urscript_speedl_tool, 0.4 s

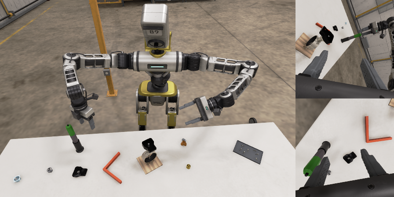R -330 679 593, 0 100 -1, 86 -1 -50, 67. L 162 625 589, -93 35 -14, -36 -74 56, 70. Base. Camera 944, -2 65 76, 100 3 0

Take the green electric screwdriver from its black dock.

speedl(in_tool([-0.075, -0.197, -0.017, 0.01, 0.01, 0.70]), a=5) # right
rq_move(100) # right
speedl(in_tool([0.000, 0.000, 0.000, 0.00, 0.00, 0.00]), a=5) # left
rq_move(91) # left
set_base([0.000, 0.000, 0.000])
